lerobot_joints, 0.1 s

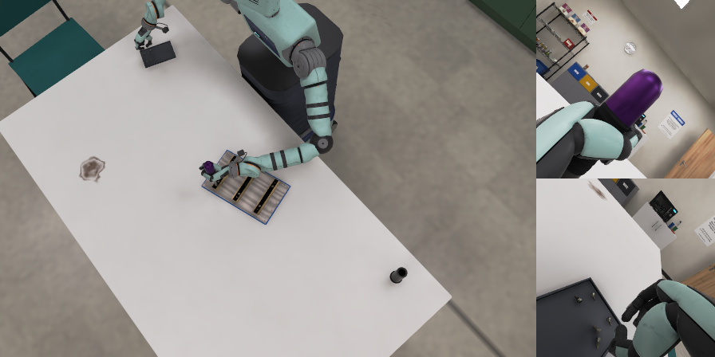R joints 38 106 -58 118 45 -32 84, 465 -450 34, 7 -1 -100, 99 -11 7, 1, tips 15 29 90, 15 49 92, 6 37 62. L joints 37 57 -29 91 54 16 87, 647 239 182, 41 -90 15, -89 -43 -12, 0, tips 30 -52 87, 16 -29 66, 5 -26 63. Torso joints 165. Base. Camera 832 984 1909, -19 -29 -94, -76 64 -5
{"right_j1.pos": 38.3, "right_j2.pos": 105.8, "right_j3.pos": -58.1, "right_j4.pos": 117.6, "right_j5.pos": 45.0, "right_j6.pos": -32.1, "right_j7.pos": 83.9, "right_grip.pos": 2, "right_thumb_x.pos": 14.7, "right_thumb_y.pos": 29.1, "right_thumb_z.pos": 90.4, "right_index_x.pos": 15.1, "right_index_y.pos": 49.4, "right_index_z.pos": 91.9, "right_middle_x.pos": 5.5, "right_middle_y.pos": 36.5, "right_middle_z.pos": 62.1, "left_j1.pos": 36.8, "left_j2.pos": 56.7, "left_j3.pos": -29.2, "left_j4.pos": 91.5, "left_j5.pos": 54.4, "left_j6.pos": 15.8, "left_j7.pos": 87.2, "left_grip.pos": 0, "left_thumb_x.pos": 30.3, "left_thumb_y.pos": -52.3, "left_thumb_z.pos": 87.0, "left_index_x.pos": 16.4, "left_index_y.pos": -28.9, "left_index_z.pos": 66.3, "left_middle_x.pos": 4.9, "left_middle_y.pos": -25.8, "left_middle_z.pos": 63.4, "t1.pos": 164.7, "forward.pos": 0.0, "left.pos": 0.0, "turn_left.pos": 0.0}

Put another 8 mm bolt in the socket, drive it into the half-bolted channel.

{"right_j1.pos": 38.4, "right_j2.pos": 105.7, "right_j3.pos": -58.0, "right_j4.pos": 117.6, "right_j5.pos": 45.3, "right_j6.pos": -32.2, "right_j7.pos": 83.7, "right_grip.pos": 1, "right_thumb_x.pos": 14.6, "right_thumb_y.pos": 29.2, "right_thumb_z.pos": 90.4, "right_index_x.pos": 15.1, "right_index_y.pos": 50.0, "right_index_z.pos": 91.8, "right_middle_x.pos": 5.5, "right_middle_y.pos": 36.5, "right_middle_z.pos": 61.5, "left_j1.pos": 36.7, "left_j2.pos": 56.3, "left_j3.pos": -29.8, "left_j4.pos": 90.8, "left_j5.pos": 53.9, "left_j6.pos": 17.3, "left_j7.pos": 87.3, "left_grip.pos": 0, "left_thumb_x.pos": 27.9, "left_thumb_y.pos": -63.2, "left_thumb_z.pos": 80.0, "left_index_x.pos": 16.4, "left_index_y.pos": -36.9, "left_index_z.pos": 42.2, "left_middle_x.pos": 5.3, "left_middle_y.pos": -36.8, "left_middle_z.pos": 46.4, "t1.pos": 164.4, "forward.pos": 0.0, "left.pos": -0.2, "turn_left.pos": 0.0}
